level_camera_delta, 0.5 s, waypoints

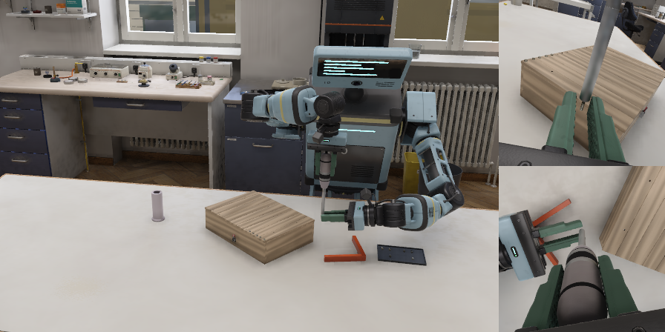R 236 595 1479, 0 100 0, -97 0 25, 33. L 245 748 1476, -96 16 24, 25 0 97, 13. Base. Camera 1643, 0 37 93, 100 -1 0

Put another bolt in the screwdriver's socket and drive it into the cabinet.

R497480501500500500467 L522500495506499486500
